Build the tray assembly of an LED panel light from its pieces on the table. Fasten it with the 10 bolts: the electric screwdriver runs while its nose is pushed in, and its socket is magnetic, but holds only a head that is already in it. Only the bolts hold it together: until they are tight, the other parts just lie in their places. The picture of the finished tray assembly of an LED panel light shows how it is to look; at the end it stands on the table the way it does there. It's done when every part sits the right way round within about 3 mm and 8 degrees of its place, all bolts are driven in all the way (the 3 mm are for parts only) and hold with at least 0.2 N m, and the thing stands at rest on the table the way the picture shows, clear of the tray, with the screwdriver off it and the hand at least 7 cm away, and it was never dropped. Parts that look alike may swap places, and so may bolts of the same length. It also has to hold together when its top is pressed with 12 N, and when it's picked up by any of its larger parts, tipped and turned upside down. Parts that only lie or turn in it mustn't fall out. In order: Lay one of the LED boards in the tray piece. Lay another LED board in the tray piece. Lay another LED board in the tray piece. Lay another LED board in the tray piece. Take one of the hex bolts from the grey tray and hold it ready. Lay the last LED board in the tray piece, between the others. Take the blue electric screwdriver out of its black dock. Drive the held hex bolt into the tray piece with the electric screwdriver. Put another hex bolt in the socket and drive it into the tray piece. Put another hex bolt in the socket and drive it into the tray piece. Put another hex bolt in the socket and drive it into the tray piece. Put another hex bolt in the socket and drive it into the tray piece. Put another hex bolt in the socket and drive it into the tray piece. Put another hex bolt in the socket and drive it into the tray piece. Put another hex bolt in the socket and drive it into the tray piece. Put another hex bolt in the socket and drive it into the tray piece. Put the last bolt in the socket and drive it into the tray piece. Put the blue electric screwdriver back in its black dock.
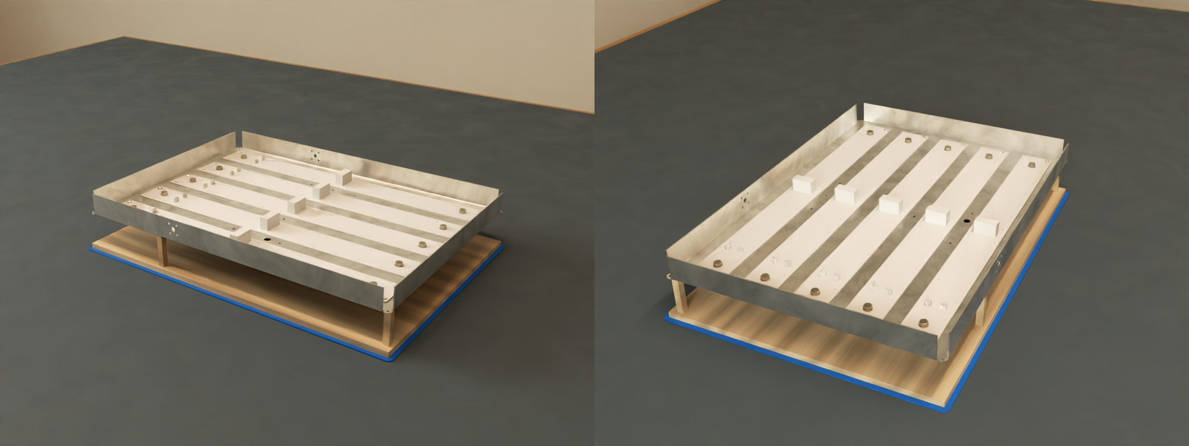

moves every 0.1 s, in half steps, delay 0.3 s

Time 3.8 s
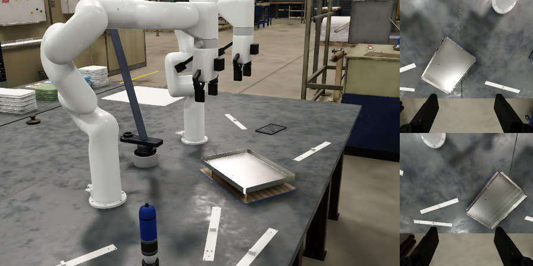C518 R503579576500600500544500590089e400529552 L538576642500600499543501590089e486526734

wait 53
L500498500
R501506496500506500500 L500490500500498500500
R500512490500514500500 L502480500500496500500
R502526479500530500500 L513466503500484500500
R504540469500544500460 L528460508500468500500
R500552461500554500460 L548484515500452500500
R498556460500560500460 L560526522500440502460
R499556457500564500460 L568554531502434502460
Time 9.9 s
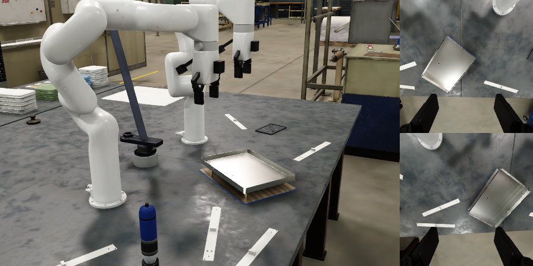C518 R503582573500600500557500582089e399529553 L540571643500600499536501593089e487526733

R501558457500564500460 L568556535500432500460
R501554457500564498460 L564562534500434498460
R499554457500562498467 L562564534500436498460
R499554455500564500500 L564564532500434500460
R501554455500562500500 L568560531500434500500
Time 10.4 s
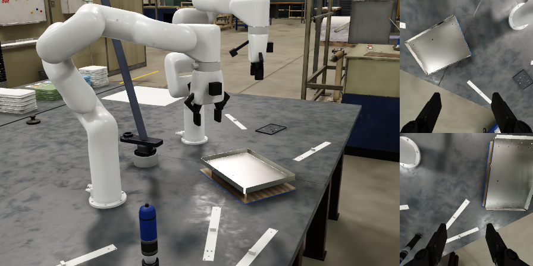C518 R504597562499600500592501540057e397529557 L555579650499600500481500598072e487525730

R501554455500562498500 L570560533500434498500
R501554455500564498500 L566562533500436498500
R503552456500564500500 L566564533500434498500
R505550456498564500500 L566566531500434500500
R503552454498564500500 L567566529500434498500
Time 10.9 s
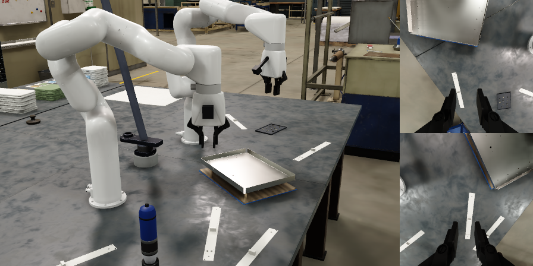C518 R504611551499600500599501484028e400527561 L572595658500600500429500571027e490525724

R501554455500562498500 L565562529500434498500
R501558453500564498500 L565562529500434498500
R503556454500562498500 L565560529500436498500
R503554456498562498500 L568558533500436498500
R501556457500564500500 L568558535500434498500
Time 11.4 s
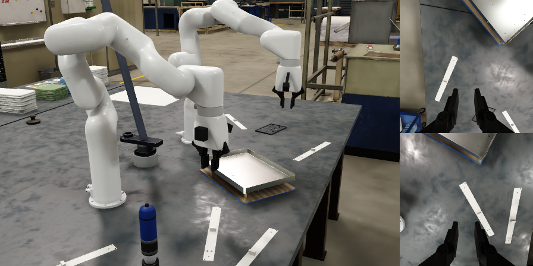C518 R505625539499600501573501432028e410525564 L589612667500600500402500518028e500525715

R502556459500562500500 L568560535500434498500
R503552456500562498500 L570560533500434498500
R506554458498560498500 L567566529500438500500
R506556460498556500500 L564568526500444498500
R503558473500540500500 L549578519500456498500
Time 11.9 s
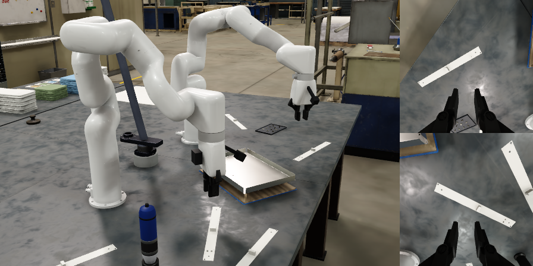C518 R505639527499600501524501403028e424525565 L607628675500600500409500460028e514530705

R501558485500522498500 L529588514500470498500e546536464
R500548498 L512584508500486498500
R498536502 L504574499
R500516500 L499554496
L499536496
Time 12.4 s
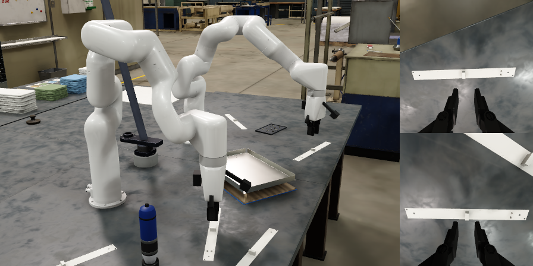C518 R506654520499600501488501401028e439528564 L619648681500600500432500426028e527539696

hold
L500504500
hold
hold
hold
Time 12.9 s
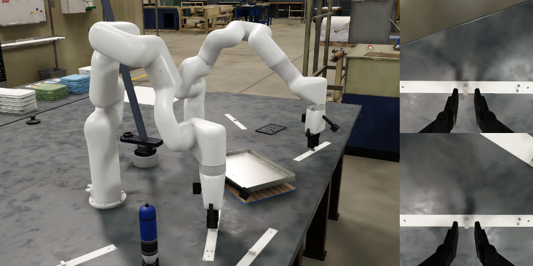C518 R506657520500600501488501401028e441528564 L620658681501600500433501426028e530542694

hold
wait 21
L500508500
L502516500
L502520500
L504518499
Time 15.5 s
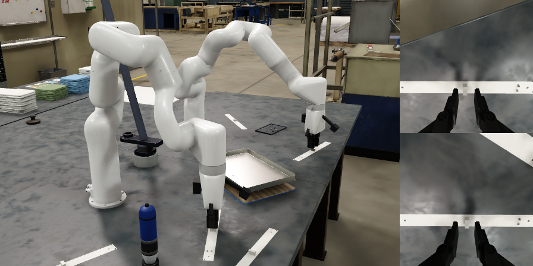C518 R506657520500600501488501401028e440528564 L620658680501600500432501426028e531542694

hold
L500506500
hold
L500500502500500500472
hold
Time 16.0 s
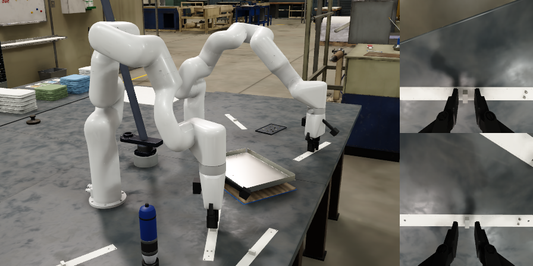C518 R506657520500600501488501401028e440528564 L620662680501600500432501426028e532544693

hold
L500500500
hold
hold
hold
hold
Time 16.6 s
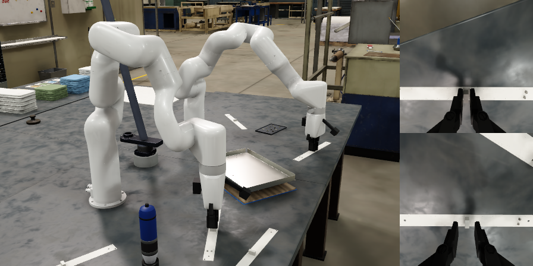C518 R506657520500600501488501401028e440528564 L620662680501600500432501426007e532544693

hold
hold
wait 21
R500500500500504500500 L500496500
R500500500500510500500 L502486500
R500500498500520500500 L502470500500502500500
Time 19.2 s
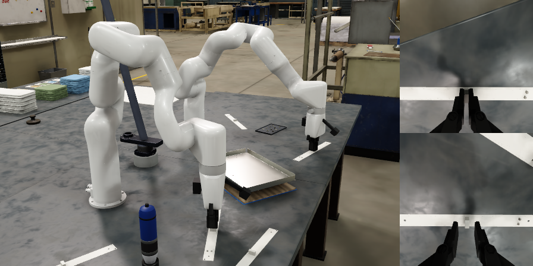C518 R506657520500600501488501401028e440528564 L620662680501600500432501426007e532544693

R500502498500534500500 L502444500500504500500
R500502498500548500500 L497424495500508500500
R500500500500558500500 L489412484500516500500
R500500498500564500500 L471418469500530502500
R500500500500564500500 L449442449500546502500
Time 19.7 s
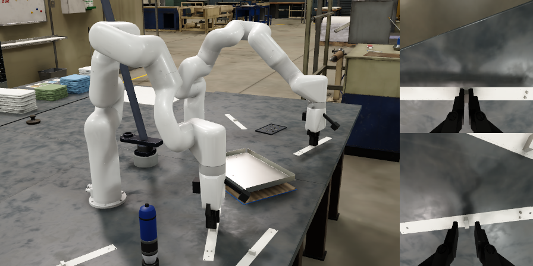C518 R506658520500600501466501406028e441528564 L620652680501600500430501428007e528540696

R500500498500566500500e506502511 L429468433500558502500
R500500500500566500500 L420486418500566500500
R500502502500564500500 L423492422502566500500
R500500500500564500500 L422500426500564502500
R500500502500564500500 L424498426500564500500
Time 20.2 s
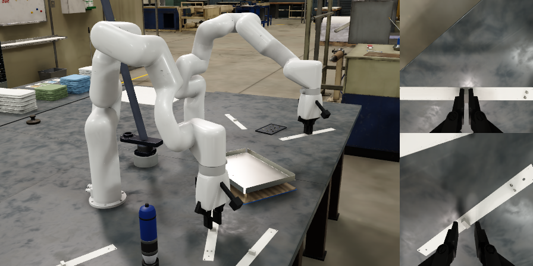C518 R506657520500600501419501442028e442529566 L607638666501600500407501464007e516532700

R500500500500566500500 L425498432500564500500
R500502502500564500500 L422498430500564500500
R500500500500566500500 L422498430500566500500
R500500500500566500500 L423496424498566500500
R500500500500566500500 L423496424498566502500
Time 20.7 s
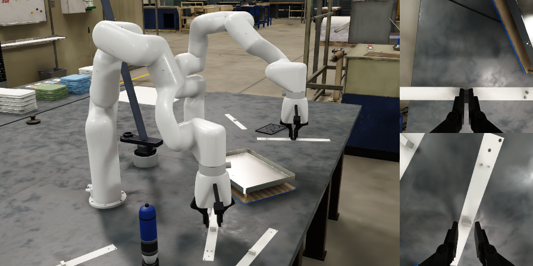C518 R506658521501600500400501497028e443529567 L587638648501600500402501522007e509529702

R500500500500566500500 L421498424500564502500
R500500500500566502500 L419500425500564500500
R500500500500564502500 L422508428500560500500
R500500502500564500500 L439530441498548500500
R500498500500566500500 L459552459498534500500
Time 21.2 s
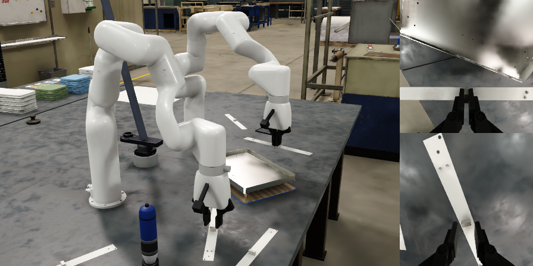C518 R506658521500600500416500554028e443529568 L567637628500600499431501573007e505528700

R500500500500566500500 L480562482500516500500
R502500498500566500500 L492554491e508512472
R500500500500564500500 L500540498
R500500502500562500500 L502524502498500500500
R500500502500560500500e509504516 L500512502
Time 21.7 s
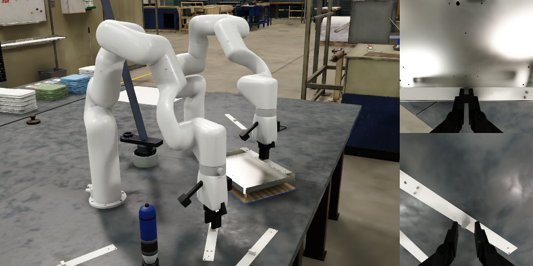C518 R506658521500600500461500592028e444529570 L557649618500600499453501588007e507531693

R500502500500552500500 L500504500
R502500498500536500500
R500500498500522500500
hold
hold
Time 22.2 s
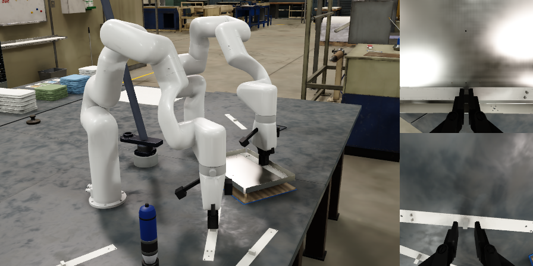C518 R506658521500600500507500600028e446530573 L557652618499600498453501588007e508532691

hold
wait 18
R500508500
R500516500 L502502500
R498520500 L502504500502500500500
R500516498498502500500
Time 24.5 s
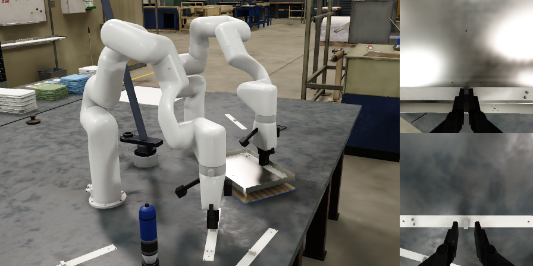C518 R506658521501600500511500599028e447530573 L557652619499600498453501588007e508532691

R500512500 L500502500
hold
hold
R500500500502500500472
hold
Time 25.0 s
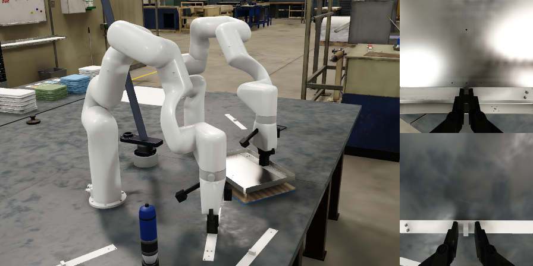C518 R506662521500600499512501599028e450532574 L557652618500600499453501588007e508533691

R500498500500500500500 L500502500
hold
hold
hold
hold
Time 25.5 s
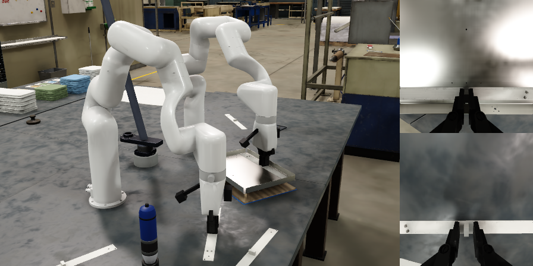C518 R506662521500600500512500599014e450532574 L557652619500600499453501588007e508533691

hold
hold
L498502500
hold
hold
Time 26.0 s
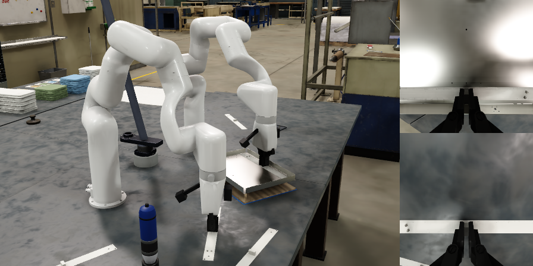C518 R506662521500600500512500599007e450532574 L557653619500600499453501588007e508533691

L500502500
hold
L500502500
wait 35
L500502500500500500517
hold
hold
hold
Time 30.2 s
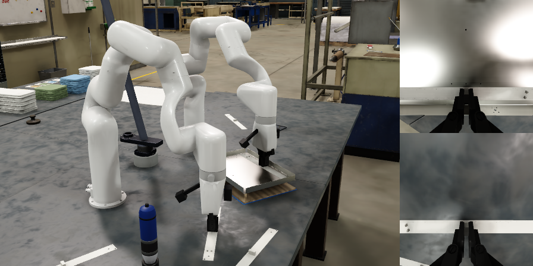C518 R506662521500600500512500599007e450532574 L557653619500600499453501588007e508533691

hold
hold
L500498500
R500490500 L502488500
R502474500500498500500 L502474500500498500500
R502450498500494500500 L503450504498494500500
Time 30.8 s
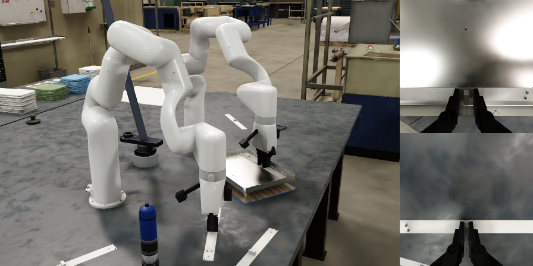C518 R506662521500600500512500599007e450532574 L557653619500600499453501588024e508533691

R502430502500490500500 L504434518500490500500
R508416511500480500500 L510436547500488500500
R515416523500468502500 L512454577500486502504
R524434538500452502500 L517476601500486502500
R530460549500440502500 L514490607500488500500
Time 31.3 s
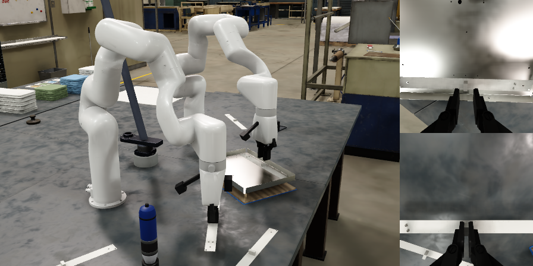C518 R507650521501600500507500600007e435526568 L558642621500600498449502586024e504529699

R538484557500434502500 L511500614502488500500
R541492553500434500500 L513496612500488500500
R540496557500434500500 L514496607500490502500
R540496555500436500500 L516500607500488502500
R536498556500438500500 L515500603502486500500
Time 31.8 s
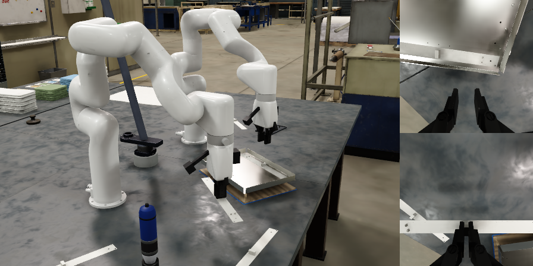C518 R514639532500600500460500592007e428525564 L561637647500600498439501579028e495525715

R536498554500436498500 L514500607502482500500
R535498550500436498500 L508502607502478500500
R539498549500436500500 L505504611500470500500
R540500553500436500500 L501502612500464500500
R540500555500436500500 L500500610502460500500
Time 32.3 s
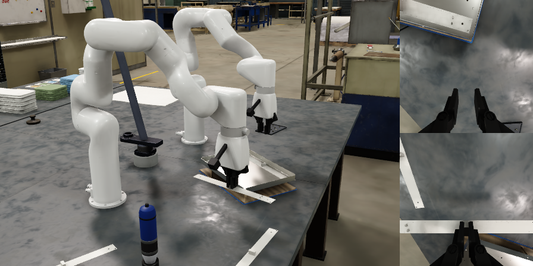C518 R524638546500600500416501554007e434526571 L564637675500600498429501571028e485525727

R538498554500436500500 L496502609502458502500
R533498552500436500500 L492506608502454502500
R528496549502438500500e517508523 L490506608502448500500
R527496554502436500500 L488502609502440500500
R524496548500436498500 L484500603500438500500
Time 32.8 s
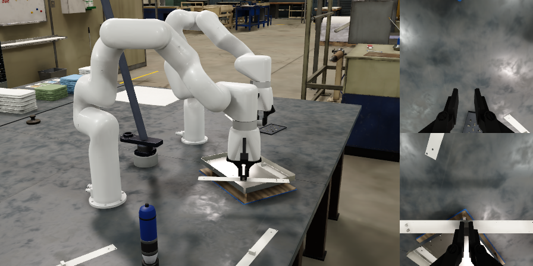C518 R533637560500600500400500499007e441529579 L564638704500600498410501543028e473528733

R519500545500436500500 L484496603500436500500
R516498546500436500500 L484498599502436502500
R510498549500438500500 L486498593502436502500
R508494549500436498500 L483498587502434502500
R501496547500436500500 L482498583502434500500
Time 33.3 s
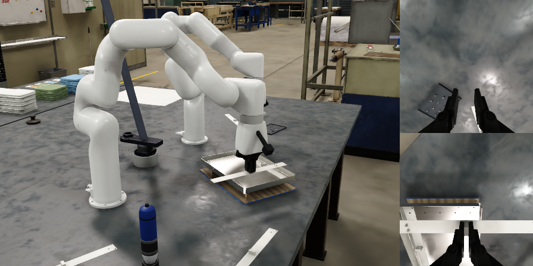C518 R539637573500600500417500444007e444530583 L559638732501600498401501489028e464530730

R492498542500438500500 L482500581502434500500
R484500540500438500500 L480502582502434500500
R470502541500436500500 L480502582502434502500
R459500539500436500500 L478502580500436502500
R450498535500436500500 L478500582500434500500
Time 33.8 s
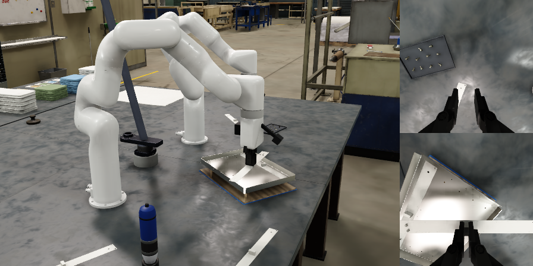C518 R539636585501600500462500408007e443530582 L554638754501600499424500435028e465529724

R447500531500438500500 L480496582502434500500
R446504527500440502500 L480494584502434500500
R450510527500444502500 L480496582500436500500
R461528520500456502500 L482504579500438500500
R471548516500470500500 L484518571500444502500
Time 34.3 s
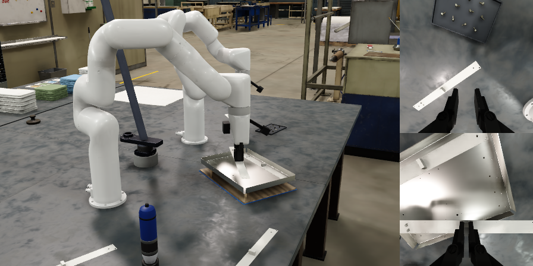C518 R528636594501600500519500402007e434526576 L549638775501600500474500403028e473526723

R482560510500484500500 L485548558502456502500
R493552506 L490572539502472500500
R500542502 L491582518500484500500
R502528502 L499570506
R502512502 L502552498
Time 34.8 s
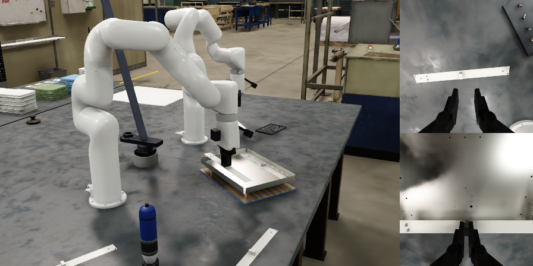C518 R520646598500600500547500412007e436527579 L544644793500600500522500403028e489525728

R500504500 L500536498502502500500
L502516498
R500500500500498500500
L502500500
L500500500
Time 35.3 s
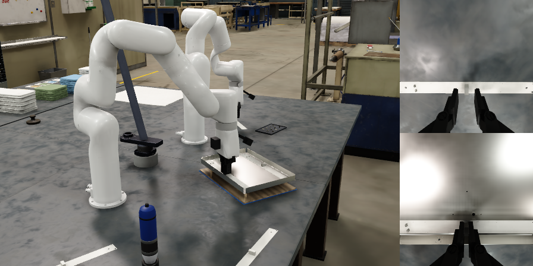C518 R520651598500600501546501411007e438528581 L544658795500600500527500404028e503526731

hold
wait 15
L500502500
R502502502 L496508501
R502504502 L496516501
R502504502 L496520499
